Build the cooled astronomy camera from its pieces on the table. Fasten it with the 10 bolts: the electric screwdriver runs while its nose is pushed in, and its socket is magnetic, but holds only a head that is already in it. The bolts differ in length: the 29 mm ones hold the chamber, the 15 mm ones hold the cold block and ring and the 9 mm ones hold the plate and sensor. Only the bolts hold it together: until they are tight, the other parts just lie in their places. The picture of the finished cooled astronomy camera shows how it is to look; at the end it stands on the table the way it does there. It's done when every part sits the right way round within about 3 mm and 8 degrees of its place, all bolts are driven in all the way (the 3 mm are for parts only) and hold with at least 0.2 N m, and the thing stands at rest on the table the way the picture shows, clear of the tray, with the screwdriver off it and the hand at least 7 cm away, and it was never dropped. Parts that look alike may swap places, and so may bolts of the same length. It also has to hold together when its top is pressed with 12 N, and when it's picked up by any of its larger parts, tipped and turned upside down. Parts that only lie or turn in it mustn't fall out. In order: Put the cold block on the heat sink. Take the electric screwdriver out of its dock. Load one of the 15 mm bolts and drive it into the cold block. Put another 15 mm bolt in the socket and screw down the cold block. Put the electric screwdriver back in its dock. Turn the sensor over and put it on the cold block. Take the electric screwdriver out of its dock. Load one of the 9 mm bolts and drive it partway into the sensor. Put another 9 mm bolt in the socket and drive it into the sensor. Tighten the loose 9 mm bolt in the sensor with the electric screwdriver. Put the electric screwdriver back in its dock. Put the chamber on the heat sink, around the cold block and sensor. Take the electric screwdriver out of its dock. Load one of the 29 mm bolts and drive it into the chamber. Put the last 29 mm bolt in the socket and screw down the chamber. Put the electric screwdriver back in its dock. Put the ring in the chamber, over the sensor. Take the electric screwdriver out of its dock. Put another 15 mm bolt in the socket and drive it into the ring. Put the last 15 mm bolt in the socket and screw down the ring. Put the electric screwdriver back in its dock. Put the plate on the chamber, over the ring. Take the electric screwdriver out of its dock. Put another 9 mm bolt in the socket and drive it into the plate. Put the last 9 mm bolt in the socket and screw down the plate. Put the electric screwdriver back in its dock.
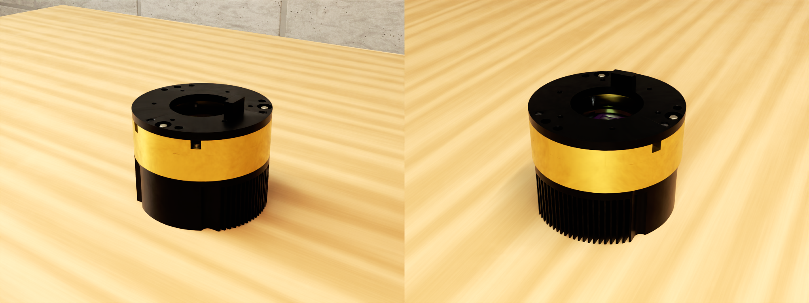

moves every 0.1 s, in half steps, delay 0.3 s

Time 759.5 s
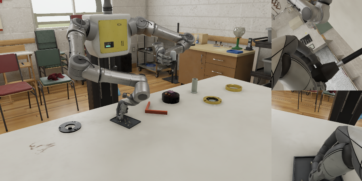C520 R472648532462591483459500591000t519545622i520556623m507548569r489545561e425571525 L552577572570512429571497570027t515472634i525430635m507429635r489429631e594564686

R498474500t501507497e506470489 Lt495469489
R498474502t501507497e508468489 Lt495469489
R498478500t501507497 Lt495469489
R498488502t501507497e505486495 Lt495469489
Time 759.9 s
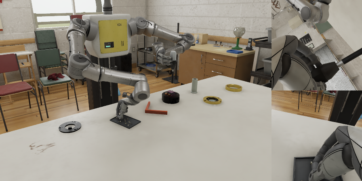C520 R472646532462591483459500591000t519545622i520556623m507548568r489547560e425567523 L552577572570512430571498570027t515472634i525430635m507429635r489429631e594564686

Rt501507497 Lt495469489
Rt501507497 Lt495469489
Rt501507497 Lt495469489
Rt501507497 Lt495469489
